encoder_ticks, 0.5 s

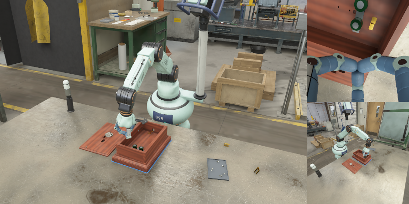R joints -3 37 67 -8 76 23, 548 2 135, -19 -13 -97, 94 -31 -14, 1, tips 0 -9 131, 7 4 130, -8 4 130. Torso joints 180. Base. Camera 1561 565 907, -82 -34 -45, -39 92 2
2012,2469,2807,1962,2917,2312,1,0,-9,131,7,4,130,-8,4,130,180,0,0,2048

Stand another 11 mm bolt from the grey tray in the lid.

1893,2436,2835,1992,2901,2405,6,0,-11,132,10,5,132,-10,5,133,180,0,0,2048
